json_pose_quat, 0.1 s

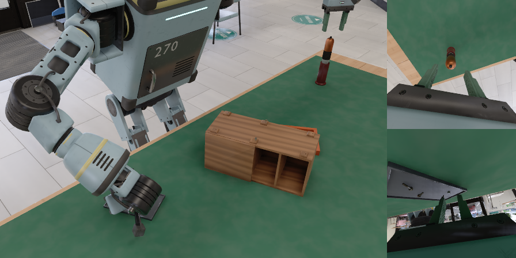R 302 -401 32, -73 11 -67, -14 -99 0, 28. L 313 656 254, 0 0 -100, -57 -82 0, 62. Base. Camera 945 -726 752, -59 56 -58, 69 72 -1
{"right": {"position": [0.302, -0.401, 0.032], "rotation": [0.029, -0.912, 0.065, 0.403], "gripper": 0.028}, "left": {"position": [0.313, 0.656, 0.254], "rotation": [0.001, 0.954, -0.300, 0.000], "gripper": 0.062}, "base": [0.000, 0.000, 0.000]}

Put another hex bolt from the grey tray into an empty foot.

{"right": {"rotation": [0.030, -0.912, 0.067, 0.403]}}
